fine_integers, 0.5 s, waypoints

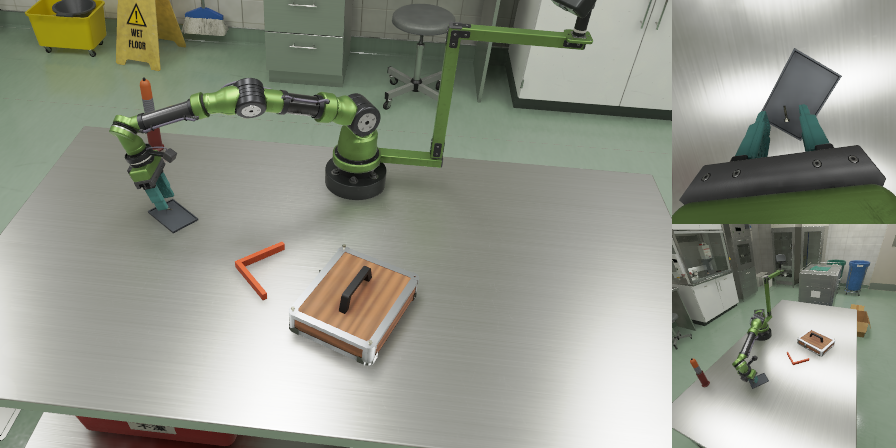R 200 -481 37, -1 31 -95, 100 1 0, 42. Camera 1494 81 1092, -76 -7 -64, -11 99 3
20015,-48141,3680,-20368,-20608,-3184,4221

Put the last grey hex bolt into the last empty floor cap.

20067,-48073,3399,-20373,-20611,-3181,1521
